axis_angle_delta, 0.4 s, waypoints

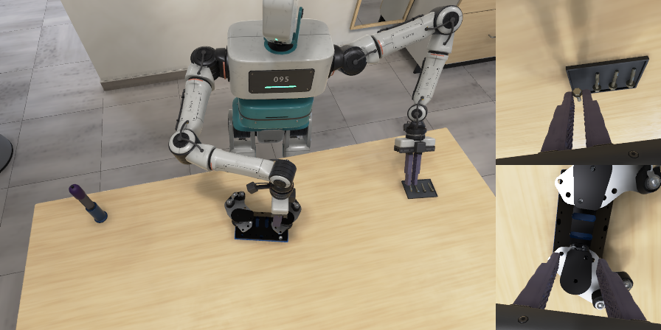R 479 -23 112, 1 0 -100, -99 10 -1, 55. L 335 500 44, 67 1 -74, -4 100 -2, 13. Base. Camera 926 -127 1114, -54 1 -84, 4 100 -1

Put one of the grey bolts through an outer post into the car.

right position: -0.4 -15.7 2.4; rotation: -0.48 0.86 -0.17 0.1
left position: 5.9 -10.8 4.4; rotation: -0.80 -0.07 0.60 26.8; gripper: 0.0
base: 0.0 0.0 0.0
